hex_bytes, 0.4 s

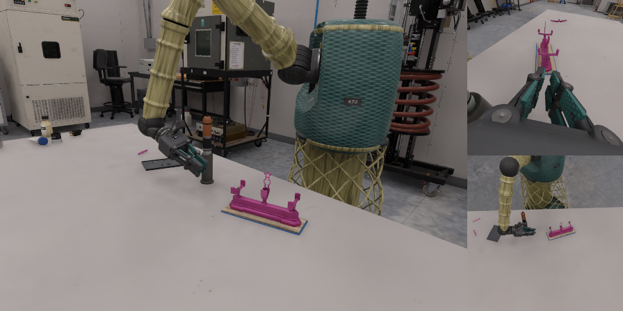R -96 334 878, 74 44 -50, -62 17 -77, 13. Camera 429, 1 32 95, 100 -3 0

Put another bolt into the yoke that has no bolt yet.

56A76746060347E9C1E82
